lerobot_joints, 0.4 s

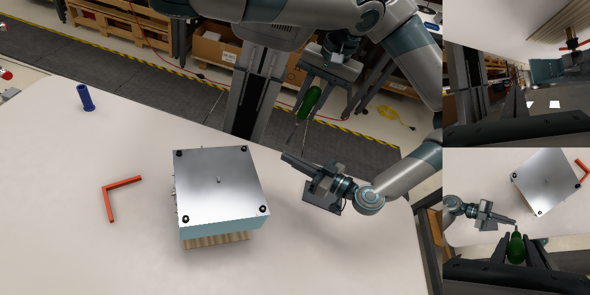R joints 97 -9 -89 107 -83 88 131, 373 182 380, 0 0 -100, -26 -97 0, 35. L joints 44 60 -81 96 148 -70 63, 383 196 192, -41 -88 -23, 90 -43 4, 2. Torso joints 839. Base. Camera 932 75 805, -62 -11 -77, -32 94 13
{"right_j1.pos": 97.3, "right_j2.pos": -9.4, "right_j3.pos": -88.6, "right_j4.pos": 106.6, "right_j5.pos": -83.5, "right_j6.pos": 88.1, "right_j7.pos": 130.7, "right_grip.pos": 27, "left_j1.pos": 44.4, "left_j2.pos": 59.6, "left_j3.pos": -81.0, "left_j4.pos": 95.8, "left_j5.pos": 147.6, "left_j6.pos": -69.5, "left_j7.pos": 62.8, "left_grip.pos": 1, "t1.pos": 838.6, "forward.pos": 0.0, "left.pos": 0.0, "turn_left.pos": 0.0}

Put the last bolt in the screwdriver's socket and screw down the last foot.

{"right_j1.pos": 97.3, "right_j2.pos": -9.4, "right_j3.pos": -88.5, "right_j4.pos": 106.6, "right_j5.pos": -83.4, "right_j6.pos": 88.2, "right_j7.pos": 130.7, "right_grip.pos": 19, "left_j1.pos": 45.9, "left_j2.pos": 59.6, "left_j3.pos": -82.5, "left_j4.pos": 96.8, "left_j5.pos": 149.7, "left_j6.pos": -68.8, "left_j7.pos": 65.3, "left_grip.pos": 0, "t1.pos": 838.2, "forward.pos": -0.1, "left.pos": 0.2, "turn_left.pos": 0.0}
